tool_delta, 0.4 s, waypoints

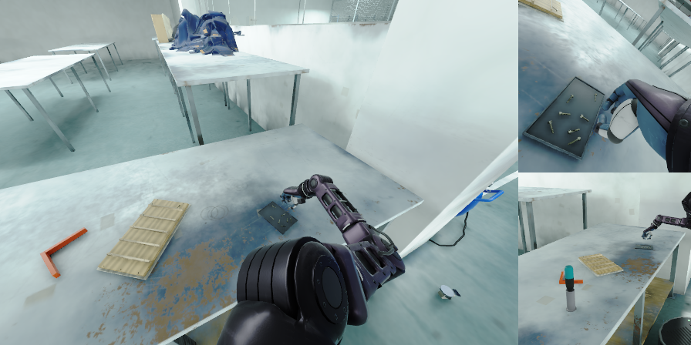R 117 586 495, -13 99 -10, -62 0 78, 2, tips 14 28 90, 15 50 92, 5 36 62, -8 34 55, -18 33 50. Base. Head -70 39. Camera 639, 0 63 78, 100 0 0

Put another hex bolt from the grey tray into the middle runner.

R487494526500499501499t500500500i500500500m500500500r500500500l500500500 B500500500 E500500
